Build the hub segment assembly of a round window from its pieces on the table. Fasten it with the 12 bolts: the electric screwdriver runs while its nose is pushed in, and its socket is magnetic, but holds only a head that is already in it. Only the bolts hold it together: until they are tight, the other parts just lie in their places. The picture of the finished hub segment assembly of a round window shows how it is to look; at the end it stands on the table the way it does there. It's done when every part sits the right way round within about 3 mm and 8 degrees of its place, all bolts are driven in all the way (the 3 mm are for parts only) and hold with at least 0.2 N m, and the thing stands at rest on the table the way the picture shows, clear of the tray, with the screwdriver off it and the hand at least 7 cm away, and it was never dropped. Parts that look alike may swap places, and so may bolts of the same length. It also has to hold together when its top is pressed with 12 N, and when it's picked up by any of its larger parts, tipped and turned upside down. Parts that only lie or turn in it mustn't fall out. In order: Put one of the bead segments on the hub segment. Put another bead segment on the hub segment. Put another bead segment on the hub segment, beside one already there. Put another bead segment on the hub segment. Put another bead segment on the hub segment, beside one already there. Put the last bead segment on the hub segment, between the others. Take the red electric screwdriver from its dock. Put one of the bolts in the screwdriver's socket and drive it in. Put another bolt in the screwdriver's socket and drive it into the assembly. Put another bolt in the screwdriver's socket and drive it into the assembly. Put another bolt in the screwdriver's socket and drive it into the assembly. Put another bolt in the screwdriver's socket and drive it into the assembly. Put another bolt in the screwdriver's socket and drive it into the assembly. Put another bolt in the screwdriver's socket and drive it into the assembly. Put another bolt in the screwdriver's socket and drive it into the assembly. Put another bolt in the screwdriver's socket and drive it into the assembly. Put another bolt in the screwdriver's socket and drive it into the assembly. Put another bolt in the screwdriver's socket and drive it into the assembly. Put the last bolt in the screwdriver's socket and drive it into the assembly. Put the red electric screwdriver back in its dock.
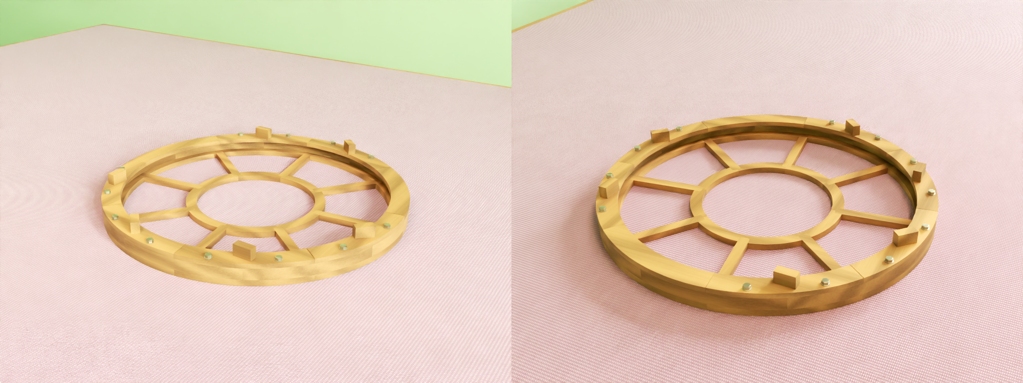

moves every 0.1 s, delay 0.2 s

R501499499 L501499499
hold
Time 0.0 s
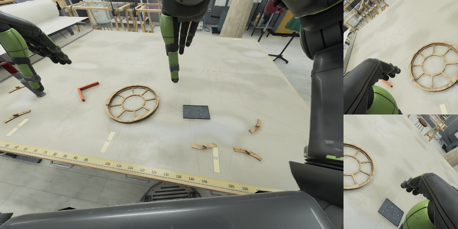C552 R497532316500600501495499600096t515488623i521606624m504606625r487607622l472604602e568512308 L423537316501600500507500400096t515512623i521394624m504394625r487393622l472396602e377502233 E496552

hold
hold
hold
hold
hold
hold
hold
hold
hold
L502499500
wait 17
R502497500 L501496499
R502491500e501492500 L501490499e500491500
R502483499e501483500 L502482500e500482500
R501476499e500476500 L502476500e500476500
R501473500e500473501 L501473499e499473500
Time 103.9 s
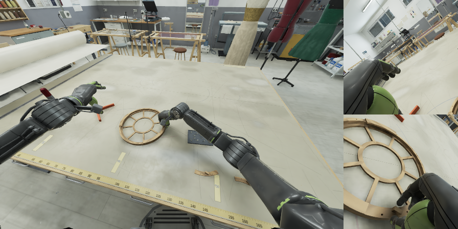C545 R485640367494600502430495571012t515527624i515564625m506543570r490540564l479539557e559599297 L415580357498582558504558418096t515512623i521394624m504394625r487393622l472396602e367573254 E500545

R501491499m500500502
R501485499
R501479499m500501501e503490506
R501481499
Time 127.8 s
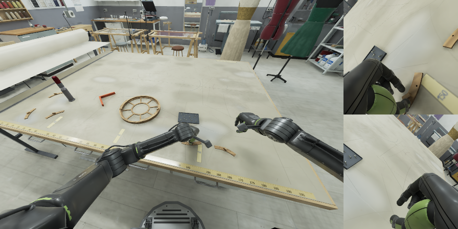C545 R581613340501598522507478597010t515529624i515564625m507544574r490540566l479539559e625575245 L526644340500600500447500415006t515468624i516438625m506456574r490460565l479461559e440605294 E500545

hold
L499500499
Lt500494500i500506500
hold
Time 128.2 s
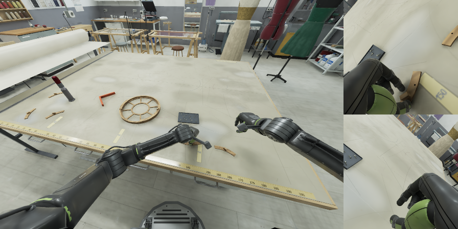C545 R581613340501598522507478597010t515529624i515564625m507544574r490540566l479539559e624575245 L526645340500600500447500415008t515470625i516437626m506457574r490460566l478461559e440606293 E500545

Lt500494500i500506500
Lt500499500i501507500
Lt500498499i501504499
Lt500493498i501507498m500500499r500500499l501500499
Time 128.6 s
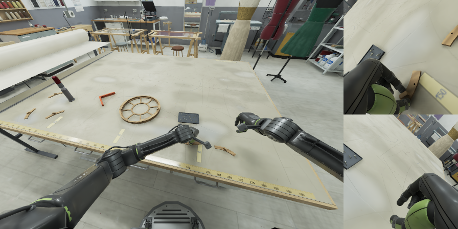C545 R581613340501598522507478597010t515529624i515564625m507544574r490540566l479539559e624576245 L526645340501600500447500415001t515466625i516442626m506457574r490460566l478461559e440606293 E500545

L499498499t500492498i501506497m500500497r500500497l501500497
L499492499t500490498i501506497
L500484499t501490498i501505498m500500497r500500497
L500474499m500500497r500500497l500499498
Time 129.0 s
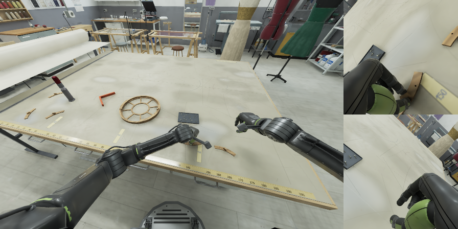C545 R581613340501598522507478597010t515529624i515564625m507544574r490540566l479539559e624576245 L526645340500600500447500415000t515465625i516447626m506457573r490460565l479461558e440606293 E500545

L500472499m500500497
L499483498m500500497r500499498l500499498
hold
Lm500499498r499499499l500499499
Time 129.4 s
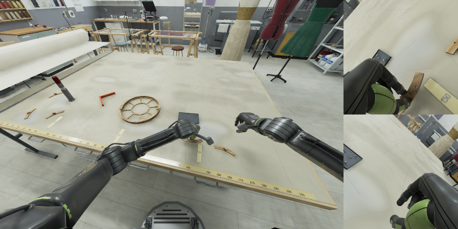C545 R581613340501598522507478597010t515529624i515564625m507544574r490540566l479539559e624575245 L526635340501600500447501415000t515465625i517447626m506456568r491460561l479460555e441603296 E500545

L499499500r499499499
Lt502489497
Lr500499499
hold
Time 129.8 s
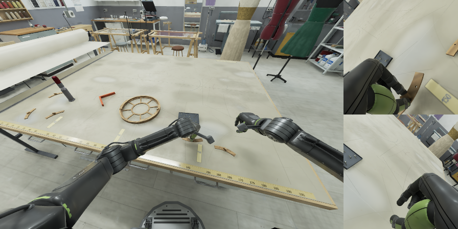C545 R581613340501598522507478597010t515529624i515564625m507544574r490540566l479539559e624575245 L526635339500600500447500415000t515465625i517447626m506456566r490459560l478459554e441603296 E500545

hold
hold
Li500504498
hold
hold
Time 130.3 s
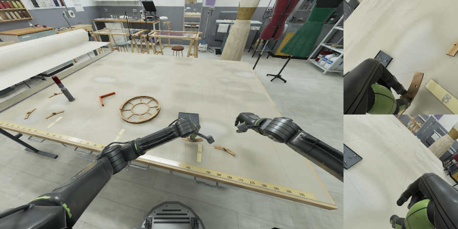C545 R581613340501598522507478597010t515529624i515564625m507544574r490540566l479539559e624575245 L526635340501600500447500415000t515465625i517447626m506455566r490458559l478459554e441603296 E500545

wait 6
Li501503498
hold
hold
hold
Li500504498
